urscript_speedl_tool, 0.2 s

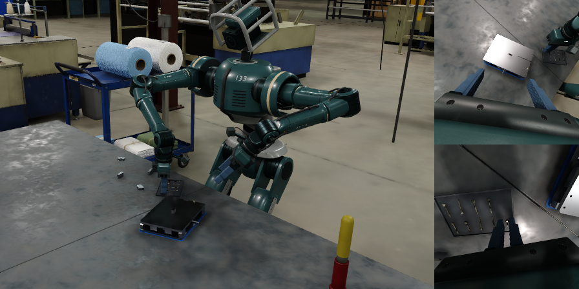R -182 792 1640, -1 100 0, 8 0 -100, 12. L 33 607 1390, -66 74 10, 15 0 99, 90. Base. Camera 816, 1 34 94, 100 -3 0

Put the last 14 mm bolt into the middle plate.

speedl(in_tool([-0.002, -0.001, 0.016, 0.00, 0.00, 0.00]), a=5) # right
rq_move(228) # right
speedl(in_tool([0.000, 0.000, 0.000, 0.00, 0.00, 0.00]), a=5) # left
rq_move(46) # left
set_base([0.000, 0.000, 0.00])
